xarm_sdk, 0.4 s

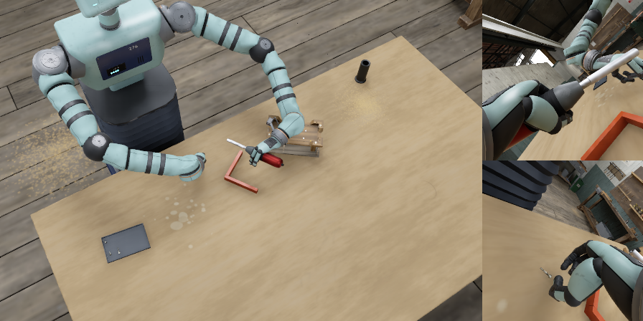R 453 76 26, 0 0 -100, -66 75 0, 6, tips 15 26 90, 15 53 92, 5 37 62. L 575 228 112, 12 -63 -77, -24 73 -64, 0, tips 12 -34 102, 17 -39 103, 4 -34 101. Base. Camera 1260 -231 1492, -44 27 -86, 51 86 0
right.set_servo_cartesian([453.1, 75.8, 25.9, 179.8, 0.0, -138.5])
right.set_gripper_position(65)
right.move_thumb(14.8, 25.9, 90.3)
right.move_index(14.8, 52.8, 91.8)
right.move_middle(5.1, 36.5, 62.3)
left.set_servo_cartesian([574.7, 227.8, 112.2, -140.2, -3.5, -165.1])
left.set_gripper_position(0)
left.move_thumb(12.2, -34.5, 101.9)
left.move_index(17.4, -38.8, 102.8)
left.move_middle(3.7, -34.2, 100.8)
base.move(0.0, 0.0, 0.0)

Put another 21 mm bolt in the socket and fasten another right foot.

right.set_servo_cartesian([448.9, 72.0, 12.0, 180.3, 0.1, -138.0])
right.set_gripper_position(69)
right.move_thumb(14.5, 26.0, 90.6)
right.move_index(14.4, 52.7, 91.1)
right.move_middle(5.0, 36.7, 62.0)
left.set_servo_cartesian([574.7, 227.9, 113.2, -140.4, -3.4, -165.1])
left.move_thumb(18.1, -57.3, 91.0)
left.move_index(15.3, -18.6, 89.8)
left.move_middle(4.3, -32.0, 98.8)
base.move(0.0, -0.1, 0.0)
